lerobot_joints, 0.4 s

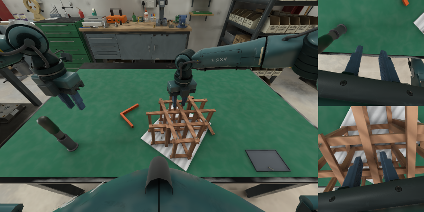R joints 106 21 -117 85 -73 71 44, 508 -93 176, 0 0 -100, 24 -97 0, 34. L joints 96 65 -82 114 -82 101 40, 401 290 272, 0 0 -100, -18 -98 0, 32. Torso joints 388. Base. Head 0 45. Camera 111 0 558, 71 0 -71, 0 -100 0
{"right_j1.pos": 105.8, "right_j2.pos": 20.9, "right_j3.pos": -116.7, "right_j4.pos": 84.6, "right_j5.pos": -72.5, "right_j6.pos": 71.3, "right_j7.pos": 43.5, "right_grip.pos": 31, "left_j1.pos": 95.6, "left_j2.pos": 65.3, "left_j3.pos": -81.8, "left_j4.pos": 114.4, "left_j5.pos": -82.3, "left_j6.pos": 101.2, "left_j7.pos": 39.8, "left_grip.pos": 29, "t1.pos": 387.9, "forward.pos": 0.0, "left.pos": 0.0, "turn_left.pos": 0.0, "pan.pos": 0.0, "tilt.pos": 44.9}

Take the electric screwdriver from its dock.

{"right_j1.pos": 106.4, "right_j2.pos": 21.0, "right_j3.pos": -116.4, "right_j4.pos": 84.6, "right_j5.pos": -72.1, "right_j6.pos": 72.0, "right_j7.pos": 43.4, "right_grip.pos": 31, "left_j1.pos": 95.6, "left_j2.pos": 65.3, "left_j3.pos": -81.8, "left_j4.pos": 114.4, "left_j5.pos": -82.3, "left_j6.pos": 101.2, "left_j7.pos": 39.8, "left_grip.pos": 29, "t1.pos": 387.9, "forward.pos": -0.1, "left.pos": -0.1, "turn_left.pos": 0.0, "pan.pos": 0.1, "tilt.pos": 44.9}
